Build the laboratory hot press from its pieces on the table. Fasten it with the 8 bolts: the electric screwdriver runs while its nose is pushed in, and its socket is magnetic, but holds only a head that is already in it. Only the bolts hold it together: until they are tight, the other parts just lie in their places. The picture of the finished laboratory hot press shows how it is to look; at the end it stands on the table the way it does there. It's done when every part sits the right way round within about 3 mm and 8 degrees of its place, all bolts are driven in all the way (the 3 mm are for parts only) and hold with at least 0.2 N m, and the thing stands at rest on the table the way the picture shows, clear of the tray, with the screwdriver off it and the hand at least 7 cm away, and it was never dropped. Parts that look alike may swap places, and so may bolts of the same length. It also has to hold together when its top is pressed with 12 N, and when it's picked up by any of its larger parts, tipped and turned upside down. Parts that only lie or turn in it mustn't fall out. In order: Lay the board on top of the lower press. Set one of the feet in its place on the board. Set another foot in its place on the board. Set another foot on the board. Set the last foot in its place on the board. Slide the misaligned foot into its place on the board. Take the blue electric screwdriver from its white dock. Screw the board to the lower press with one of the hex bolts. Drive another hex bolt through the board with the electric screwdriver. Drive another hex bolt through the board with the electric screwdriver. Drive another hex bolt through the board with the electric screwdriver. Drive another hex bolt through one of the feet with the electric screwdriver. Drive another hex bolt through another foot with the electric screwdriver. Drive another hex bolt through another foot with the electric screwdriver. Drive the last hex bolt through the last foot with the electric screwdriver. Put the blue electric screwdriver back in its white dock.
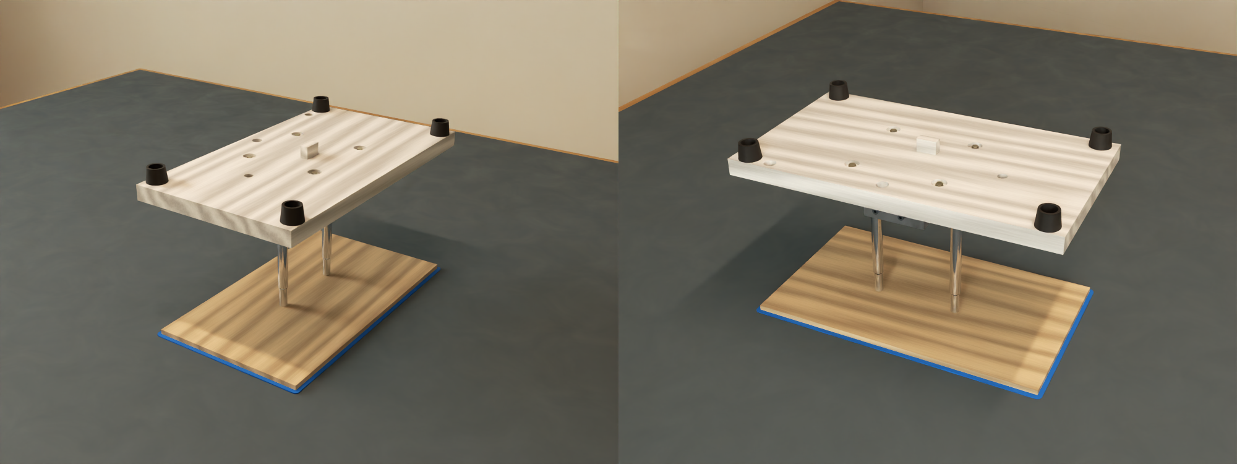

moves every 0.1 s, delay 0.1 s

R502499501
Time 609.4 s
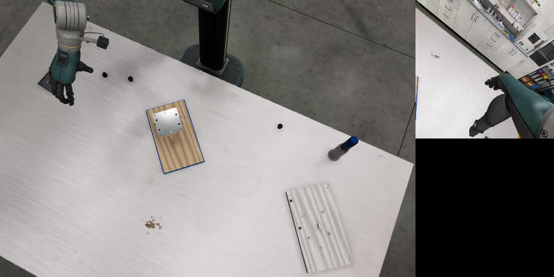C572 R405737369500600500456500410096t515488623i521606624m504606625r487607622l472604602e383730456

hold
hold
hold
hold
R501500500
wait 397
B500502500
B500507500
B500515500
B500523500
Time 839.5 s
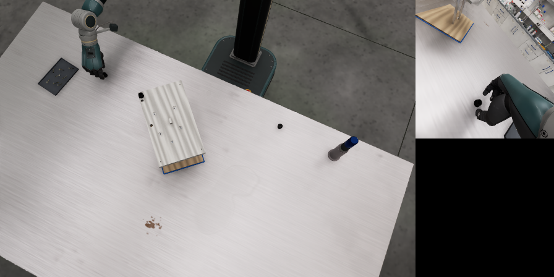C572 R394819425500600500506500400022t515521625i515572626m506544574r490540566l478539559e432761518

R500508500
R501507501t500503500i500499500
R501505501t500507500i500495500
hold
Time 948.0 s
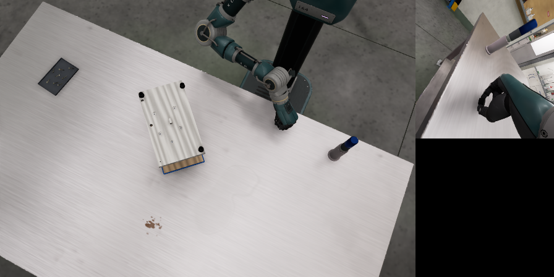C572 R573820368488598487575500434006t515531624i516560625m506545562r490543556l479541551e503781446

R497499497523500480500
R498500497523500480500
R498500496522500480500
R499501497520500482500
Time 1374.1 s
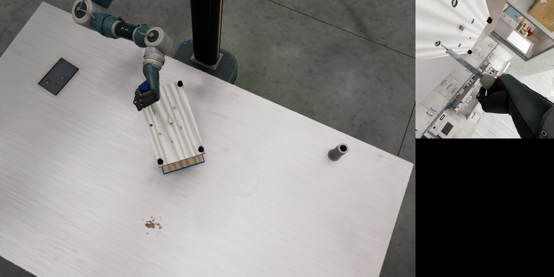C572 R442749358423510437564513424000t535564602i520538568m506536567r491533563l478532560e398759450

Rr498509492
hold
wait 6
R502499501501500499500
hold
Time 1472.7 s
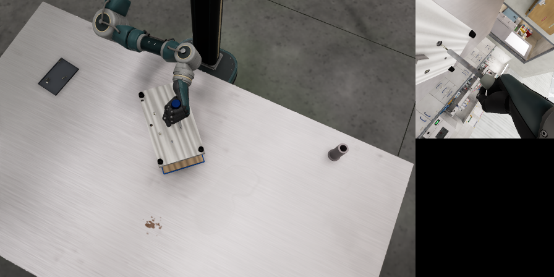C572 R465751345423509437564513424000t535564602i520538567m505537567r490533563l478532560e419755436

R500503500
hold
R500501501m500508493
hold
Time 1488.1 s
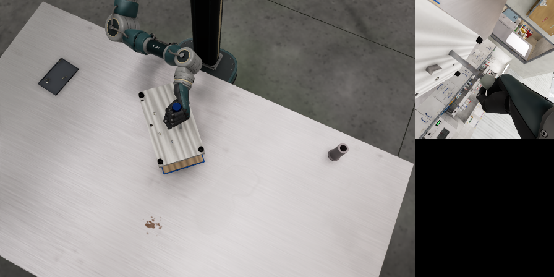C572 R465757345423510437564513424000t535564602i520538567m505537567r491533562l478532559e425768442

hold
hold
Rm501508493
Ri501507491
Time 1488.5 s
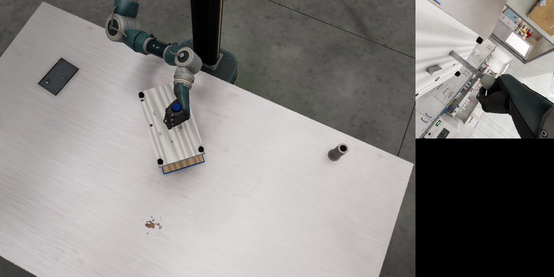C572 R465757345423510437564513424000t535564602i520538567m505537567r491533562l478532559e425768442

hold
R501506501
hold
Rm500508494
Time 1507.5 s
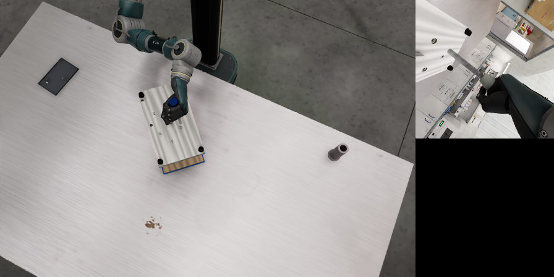C572 R462747345423520440563510423000t535564602i520538567m505537567r491533562l478532560e429767440

R470506506511511473500r498508493e475479492
R464516510512516470500e470480497
R461523514513520469500e476491503
R461526518512522470500
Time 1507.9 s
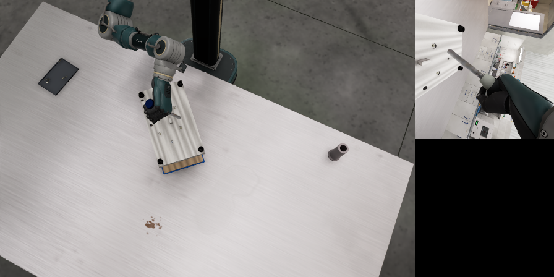C572 R448754349429559462547500412000t535564602i520538567m505537567r490533563l478532560e418761439

R462527522512524472500
R462527526511527474500e493514513
R460526528510529476500i500507491m500508493r500508492e480504513
R459525528509531477500e468495514
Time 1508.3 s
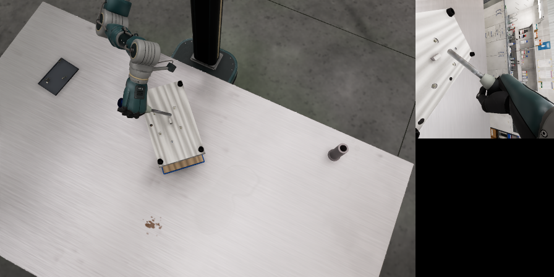C572 R433767361450586496512503401000t535564602i520538567m505537567r490533562l478532560e413766445

R459523529508533479500e462488515
R461520531508534481500e464489517
R463519531507534483500e475499518
R466519529506532485500
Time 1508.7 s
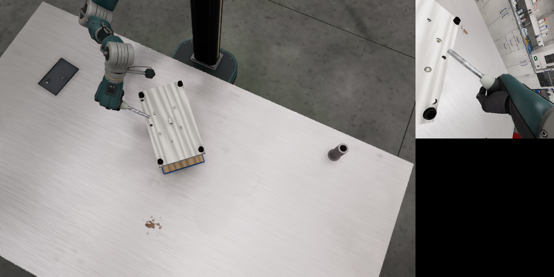C572 R416777375481595523467515407000t535564602i520538567m505537567r491533562l478532560e399763452

R470523527506530488500m501508494
R473524526505528490500
R476525525504527492500
R478523524504526493500i501506490e491509520
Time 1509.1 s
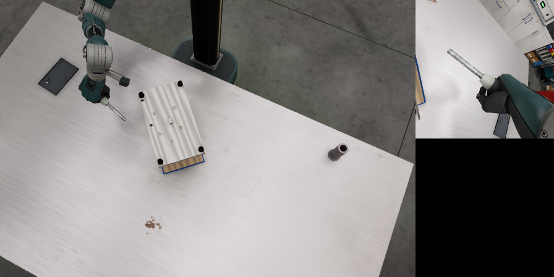C572 R406787386508595532436529429000t535564602i520538567m506537567r491533562l478532560e398770460

R480521523504526493500e482499519
R480519522504525494500e478494519
R481518521504524495500m499507493e480493519
R483516520504524496500e483493517
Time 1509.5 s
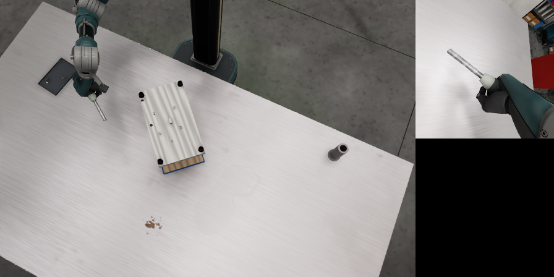C572 R398796395528591531418539458000t535564602i520538567m506537567r491533562l478532560e390769469

R484515520504524496500r499508493e484494517
R484514521503524497500e485495517
R484513521503524497500l499510488e486495518
R484511521504523497500e488494516
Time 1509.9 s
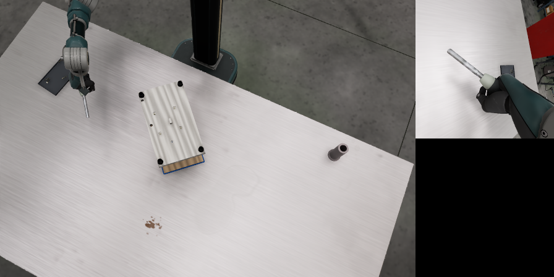C572 R391802404542588523411545491000t535564602i520538567m505537567r491533562l478532559e384767476

R485511520504523498500e489495515
R485511520504523498500l499510489e490496515
R485511520504523498500e491497515
R486509520504523499500e492496515
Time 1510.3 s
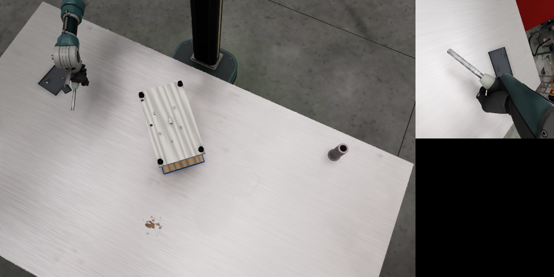C572 R385807412551585512415548523000t535564602i520538567m505537567r491533562l478532559e380765483

R487508520505522499500e493496514
R487508520505522499500e493496514
R486507520505523499500e493496514
R487506520505523500500e493495514
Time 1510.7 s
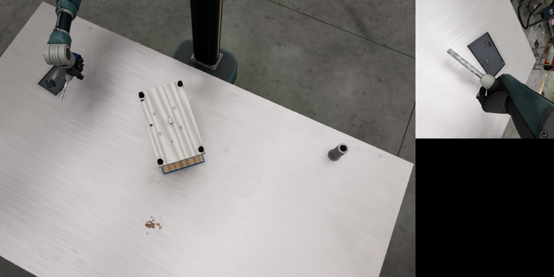C572 R379811419555584500429547552000t535564602i520538567m505537567r491533562l478532559e377764489

R488506520506522500500e492492513
R489507520506522500500m500508494l500510489e490488513
R489506519505521500500e489486513
R490505517505518500500e491487512
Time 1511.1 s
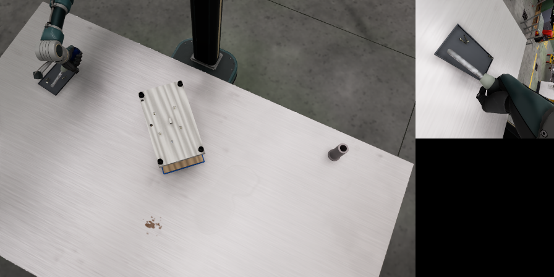C572 R374814427553584489450542576000t535564602i520538567m505537567r491533562l478532559e373760495

R493503513504514500500e493489508
R495502509503511500500
R497501507502507500500e496494504
R499500504501503501500
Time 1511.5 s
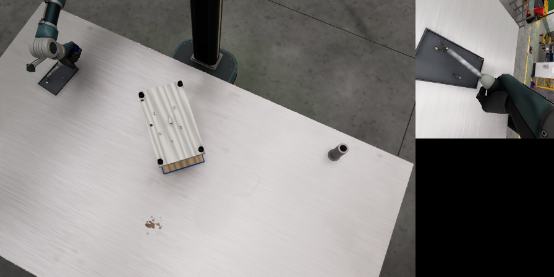C572 R371816431552584484464538585000t535564602i520538567m505537567r491533562l478532559e371757498

hold
Ri500507491
hold
hold
Rm501507493r498508493
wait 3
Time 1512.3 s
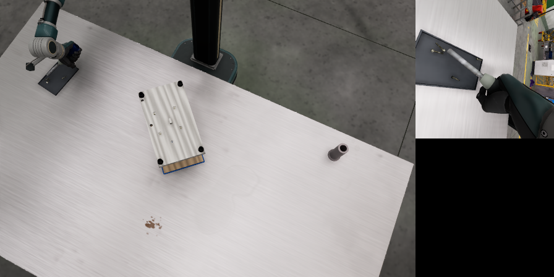C572 R371816431551584484464538585000t535564602i520538567m505537567r491533562l478532559e371756498

hold
Rm500508493r499508493
hold
hold
Rm499508493
Ri501506490r500508493
hold
hold
hold
hold
Rl500510490
hold
Rm500508494
hold
Rr499508493
hold
hold
hold
hold
hold
hold
Rm500507493l499510489
hold
hold
hold
hold
Rr498508492
Ri500507491
hold
hold
hold
Rr499508493
Rl500510489
hold
hold
Rr500508493
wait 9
Ri501506490m500508494
hold
hold
Rr499508493
hold
hold
hold
hold
hold
hold
Rm500507493r498508492
Rl499510489
hold
hold
hold
Rr499508493
hold
hold
hold
Rr500508493
Rl500510489
hold
hold
hold
Ri500507491
Rm499508494
hold
hold
hold
hold
Rr499508493
hold
Rm500507493
hold
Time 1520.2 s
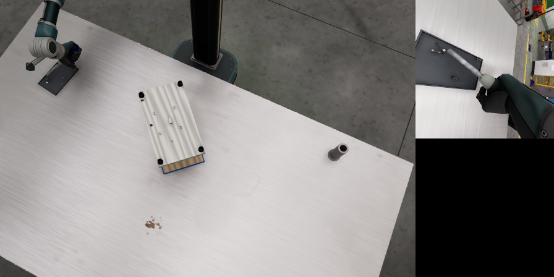C572 R371816431551584484464538585000t535564602i520538567m505537567r491533562l478532559e371756498

hold
hold
Ri501506491
hold
hold
Rm500508493
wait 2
R502500500r498508492
R502503499500501501500i501506490
R502507498e500498498
R501509499
R501508500499500501500e499497498
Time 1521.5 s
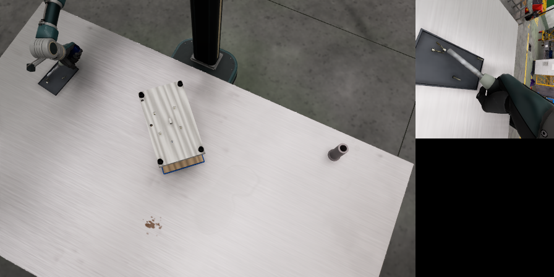C572 R371818431551585484464538585000t535564602i520538567m505537567r490533562l478532559e371756497

R501507500m501508493r499508493
R500504500
R500502500
R499500499
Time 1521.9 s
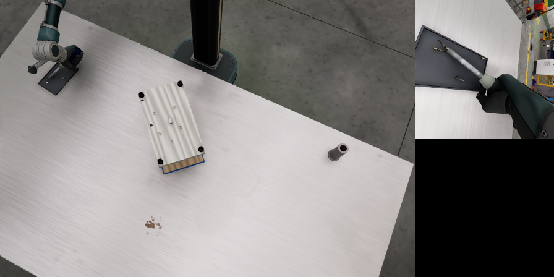C572 R371821430550585483464539585000t535564602i520538567m506537567r490533562l478532559e371756497

R498500498i500507491r500508493
R498499498m500508494
R498499499501501500500m499508494
R498499499
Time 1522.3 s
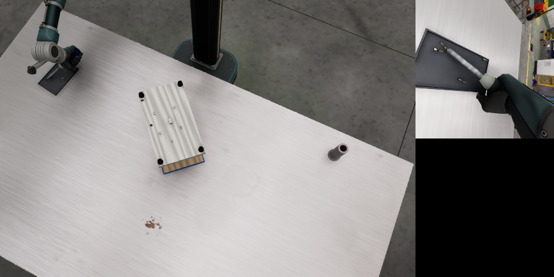C572 R369821430550585483464538585000t535564602i520538567m506537567r491533562l478532559e371756496

R497499498
R496499497500500499500
R495499496
R495499495
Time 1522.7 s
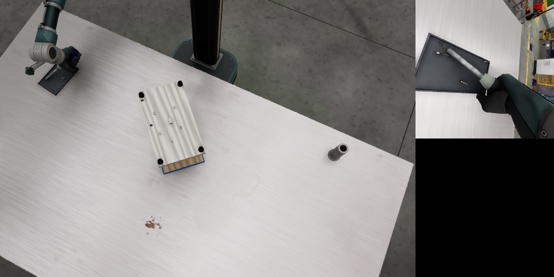C572 R368821428549585483465538585000t535564602i520538567m505537567r491533562l478532559e371756494

R496500495
R498500496
R499500497r499508493
R499499498l499510489
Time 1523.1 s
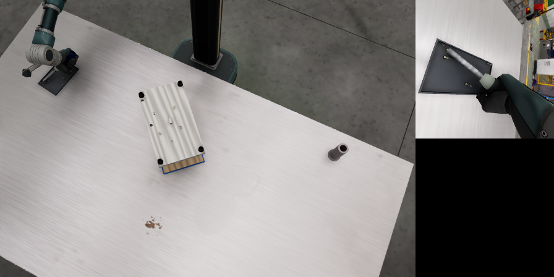C572 R366821426549585482465538585000t535564602i520538567m505537567r491533562l478532559e372756492

Rm500507493
hold
hold
hold
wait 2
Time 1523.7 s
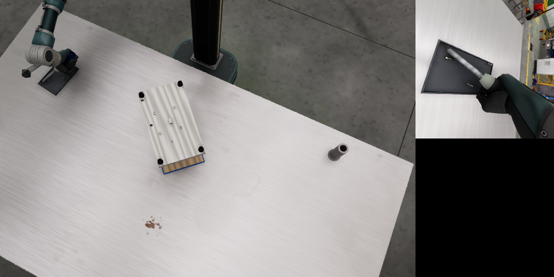C572 R365821426549585482465538586000t535564602i520538567m505537567r491533562l478532559e372756491

hold
Rl500510489
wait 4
Rr498508492
hold
hold
Rm500508494
Rr499508493
hold
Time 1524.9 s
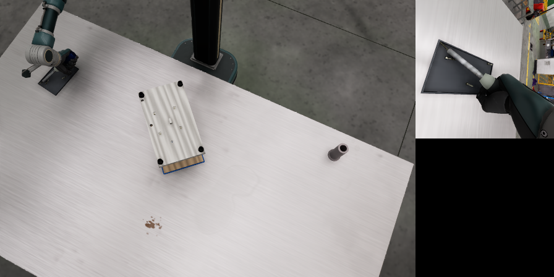C572 R365821426549585482465538586000t535564602i520538567m505537567r490533562l478532559e372756491

hold
Rr500508493
hold
hold
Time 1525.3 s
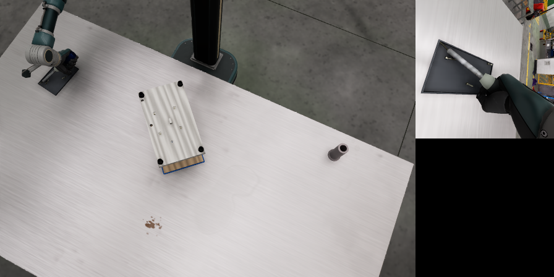C572 R365821426549585482465538586000t535564602i520538567m505537567r491533562l478532559e372756491

hold
Ri501507491
hold
hold
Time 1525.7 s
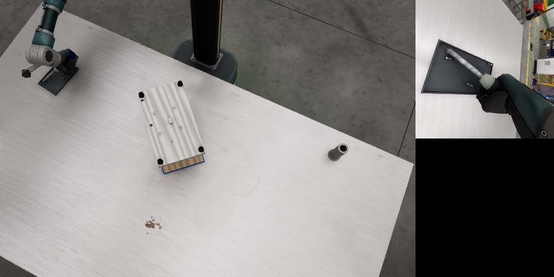C572 R365821426549585482465538586000t535564602i520538567m505537567r491533562l478532559e372756491

hold
hold
Rm500507493
hold
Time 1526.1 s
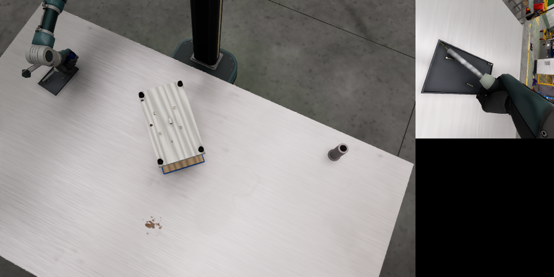C572 R365821426549585482465538586000t535564602i520538567m506537567r491533562l478532559e372756491

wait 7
Rr499508493
hold
hold
hold
hold
hold
R500500500
R501500498495502499500
R502501496489505498500m500508494
R501499495486507495500
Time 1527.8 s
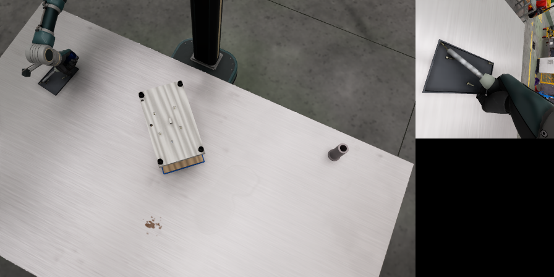C572 R366822425549584475468544584000t535564602i520538567m506537567r491533562l478532559e371756495

R500496495486508493500
R500496495487508493500
R500497496486507494500
R500498496486507495500
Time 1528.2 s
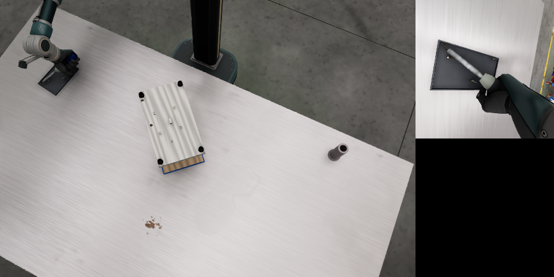C572 R366820422551572454480562576000t535564602i520538567m506537567r491533562l478532559e371757503

R500497496486508494500
R499496496486508493500r498508492
R499495497486507493500
R499495498486507493500
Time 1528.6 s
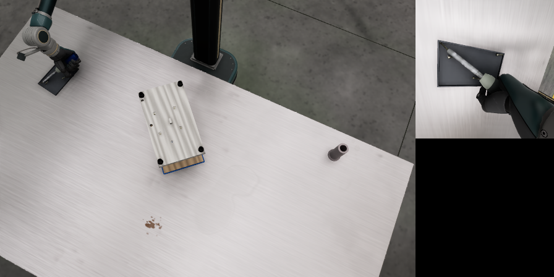C572 R366818419550557435493577563000t535564602i520538567m506537567r490533562l478532559e371757511

R499496498486507494500m500507493
R499496498486507494500
R499496498486507494500r499508492e502500518
R500497498485507495500
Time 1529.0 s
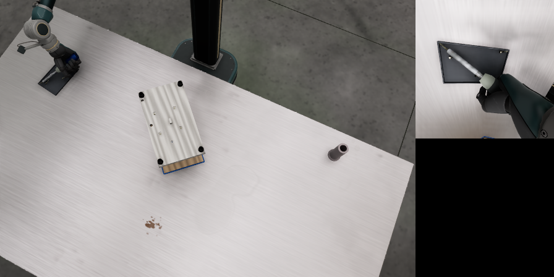C572 R366816417547539421504588547000t535564602i520538567m506537567r490533562l478532559e372757519

R501498499484507496500r500508493
R500496499485506494500
R500494499486506493500
R499494499487506492500
